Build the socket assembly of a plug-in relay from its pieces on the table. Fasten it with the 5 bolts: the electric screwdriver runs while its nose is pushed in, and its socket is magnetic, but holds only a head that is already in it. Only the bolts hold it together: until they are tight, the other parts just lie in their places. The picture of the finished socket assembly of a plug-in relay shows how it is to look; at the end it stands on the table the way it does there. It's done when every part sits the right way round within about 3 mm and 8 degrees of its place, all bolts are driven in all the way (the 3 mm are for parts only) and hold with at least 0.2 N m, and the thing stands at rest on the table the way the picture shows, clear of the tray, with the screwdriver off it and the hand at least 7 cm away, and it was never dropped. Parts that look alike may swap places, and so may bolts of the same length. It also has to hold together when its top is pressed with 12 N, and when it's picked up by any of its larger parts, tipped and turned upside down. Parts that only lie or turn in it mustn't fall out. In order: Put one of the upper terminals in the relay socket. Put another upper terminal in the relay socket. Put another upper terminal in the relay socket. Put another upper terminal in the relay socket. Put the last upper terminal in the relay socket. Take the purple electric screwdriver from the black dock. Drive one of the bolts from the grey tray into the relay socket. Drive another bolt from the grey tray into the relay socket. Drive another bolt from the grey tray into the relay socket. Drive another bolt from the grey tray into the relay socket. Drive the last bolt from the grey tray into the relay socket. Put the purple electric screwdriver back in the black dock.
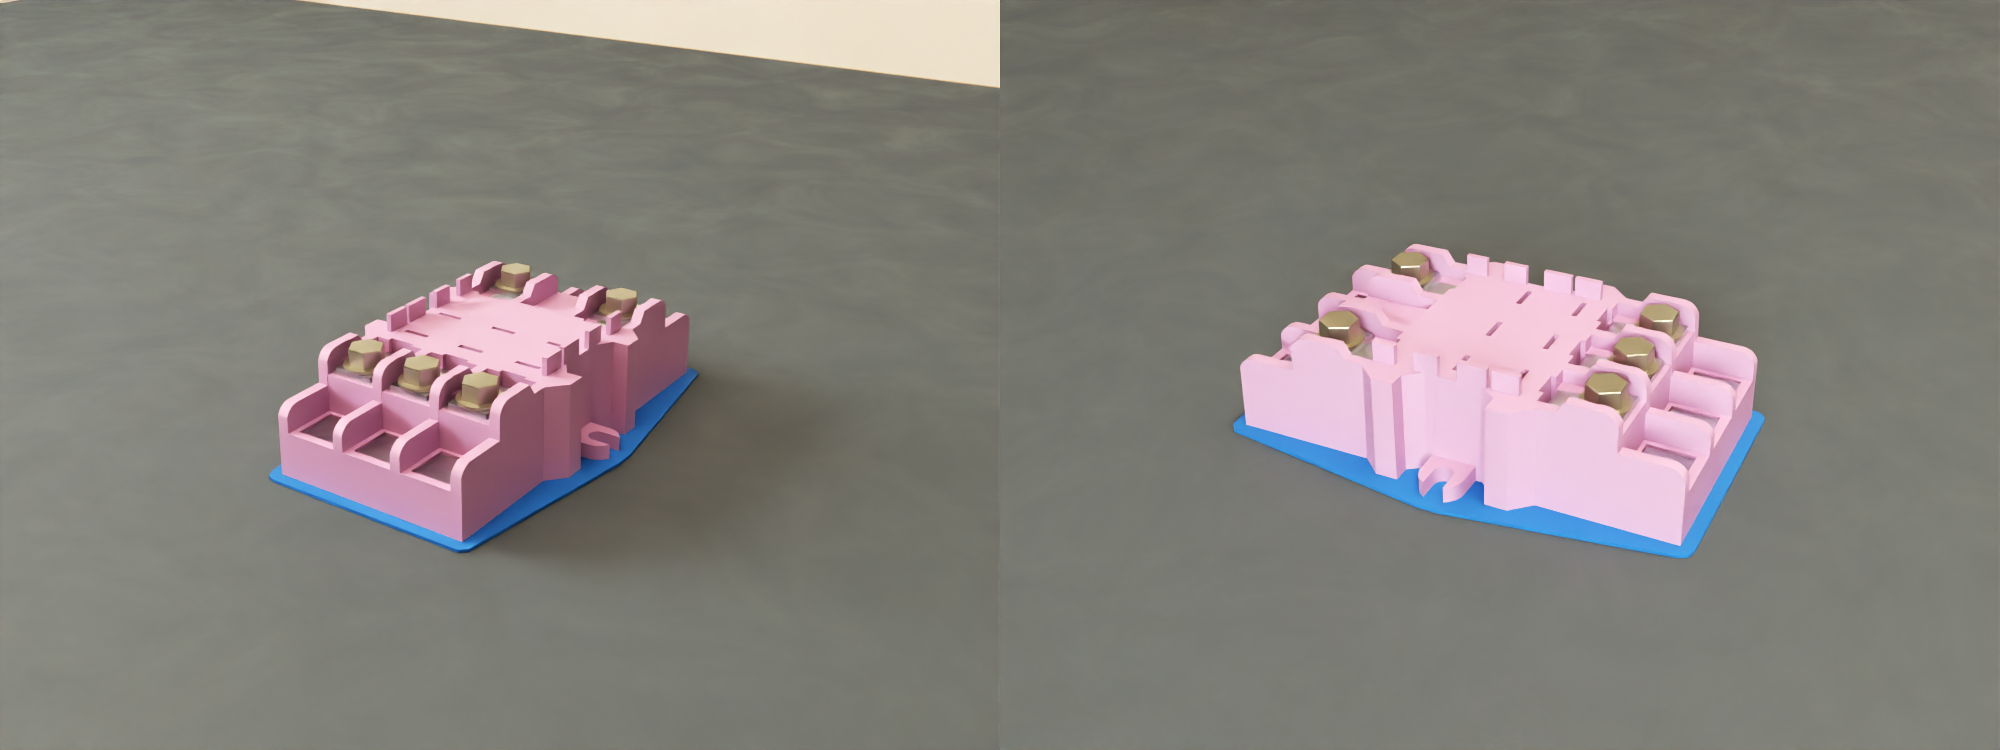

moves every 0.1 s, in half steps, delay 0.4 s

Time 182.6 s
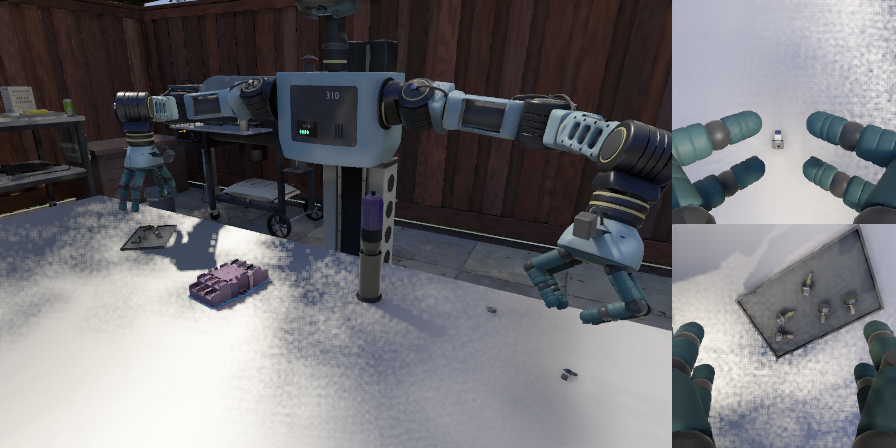C520 R385571486500600499469500405112t519434631i519566631m481566631r481434631e379523562 L576573356468591475440501580026t519521609i519479609m481479609r481521609e602520446

L501542503
L500542504e496506495
L500542504
L501538503
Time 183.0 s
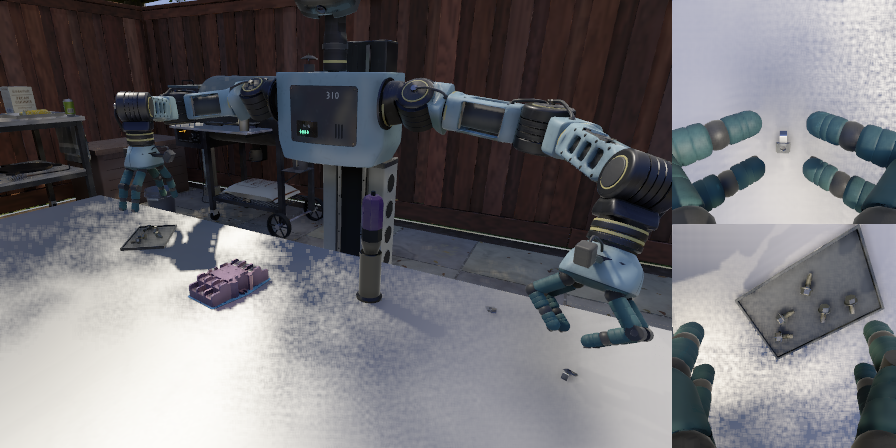C520 R385571486500600499469500405112t519434631i519566631m481566631r481434631e379523562 L577581356468591475440501580026t519521609i519479609m481479609r481521609e601523445

L501534503
L499524502
L499512502
hold
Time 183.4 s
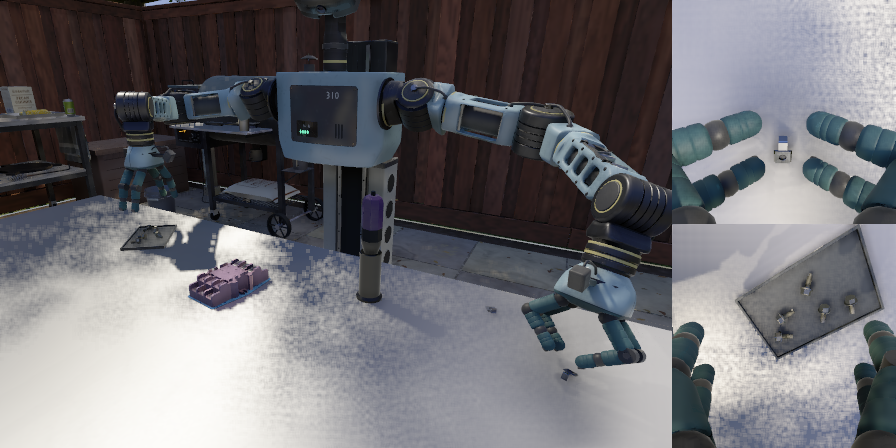C520 R385571486500600499469500405112t519434631i519566631m481566631r481434631e379523562 L577589356468591475440501580026t519521609i519479609m481479609r481521609e600524445

hold
hold
hold
hold
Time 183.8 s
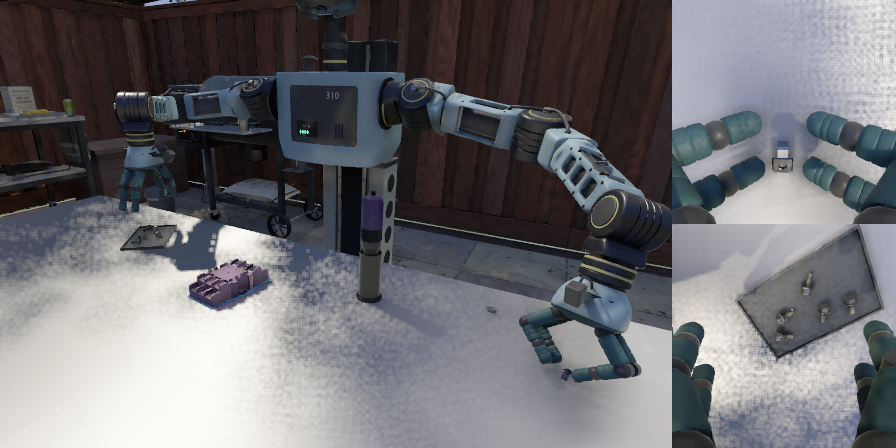C520 R385571486500600499469500405112t519434631i519566631m481566631r481434631e379523562 L577593356468591475440501580026t519521609i519479609m481479609r481521609e599526444

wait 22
L499502502
L496504503499502502500
L496508503499504502500
L498508504
L501508503
Lt500498500i500502500m500502500r500498500
Lt500495500i500505500m500504500r500496500
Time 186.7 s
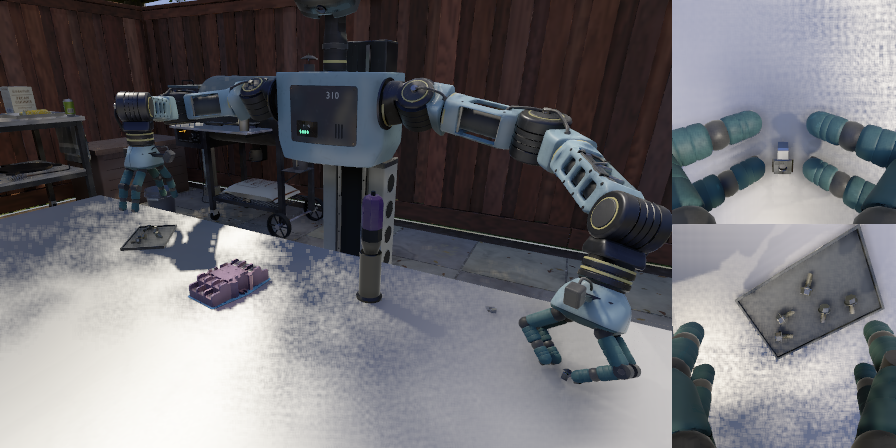C520 R385571486500600499469500405112t519434631i519566631m481566631r481434631e379523562 L577593356468591475440501580026t519521609i519479609m481479609r481521609e599526444

L501502503m500504501r500496501
Lt500495500i500505500m500504501r500496501
L499502502t500495500i500505500m500504501r500496501
L499502502t500495500i500505500m500504500r500496500
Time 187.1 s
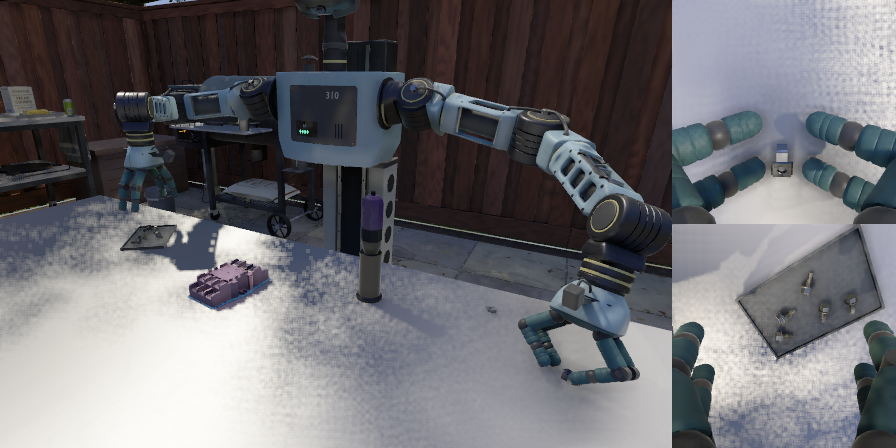C520 R385571486500600499469499405112t519434631i519566631m481566631r481434631e379523562 L577594356467591475441501581024t519520609i519480609m481480608r481520608e599527444

Lt500495500i500505500m500504500r500496500
Lt500495500i500505500m500504500r500496500
Lt500495500i500505500m500504501r500496501
Lt500495500i500505500m500499501r500501501
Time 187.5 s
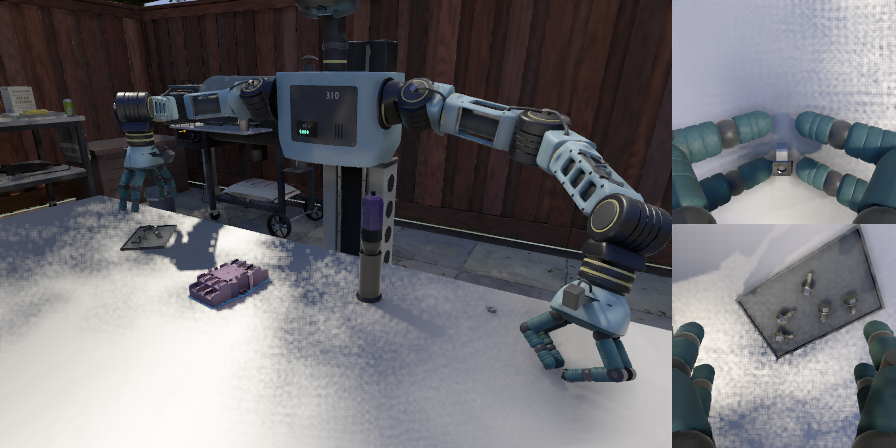C520 R385571486500600499469500405112t519434631i519566631m481566631r481434631e379523562 L577594356467591475441501581013t519514609i519485609m481484609r481516609e599527444

Li500505500
Lt500500499i500501499m500501499r500499499
Lt500500499i500501498m500503499r500497499
L499500502
